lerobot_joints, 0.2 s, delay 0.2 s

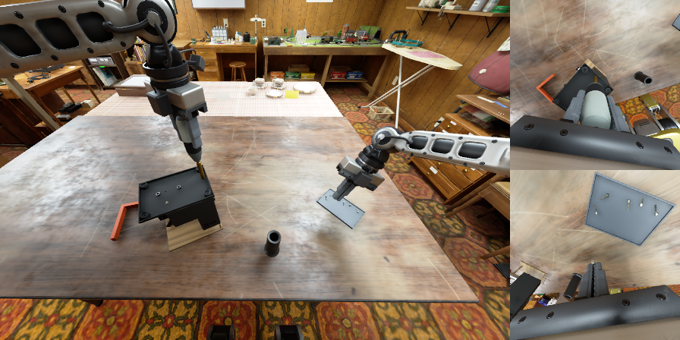R joints 84 55 -108 82 -63 69 35, 439 -266 114, -19 38 -90, -33 -89 -31, 2. L joints 106 38 -93 98 -77 95 26, 443 149 332, 0 1 -100, -58 -82 -1, 37. Torso joints 448. Base. Head 0 46. Camera 119 0 562, 70 0 -72, 0 -100 0
{"right_j1.pos": 84.0, "right_j2.pos": 54.5, "right_j3.pos": -108.1, "right_j4.pos": 82.1, "right_j5.pos": -62.9, "right_j6.pos": 68.6, "right_j7.pos": 35.2, "right_grip.pos": 2, "left_j1.pos": 106.0, "left_j2.pos": 37.7, "left_j3.pos": -92.5, "left_j4.pos": 98.2, "left_j5.pos": -76.5, "left_j6.pos": 95.4, "left_j7.pos": 25.8, "left_grip.pos": 34, "t1.pos": 447.7, "forward.pos": 0.0, "left.pos": 0.0, "turn_left.pos": 0.0, "pan.pos": 0.0, "tilt.pos": 45.9}

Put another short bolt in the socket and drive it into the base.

{"right_j1.pos": 81.5, "right_j2.pos": 55.5, "right_j3.pos": -100.1, "right_j4.pos": 92.6, "right_j5.pos": -63.1, "right_j6.pos": 61.0, "right_j7.pos": 6.1, "right_grip.pos": 0, "left_j1.pos": 104.7, "left_j2.pos": 37.9, "left_j3.pos": -93.2, "left_j4.pos": 98.7, "left_j5.pos": -77.4, "left_j6.pos": 94.2, "left_j7.pos": 25.7, "left_grip.pos": 24, "t1.pos": 453.6, "forward.pos": -0.1, "left.pos": 0.0, "turn_left.pos": 0.0, "pan.pos": 0.0, "tilt.pos": 45.9}
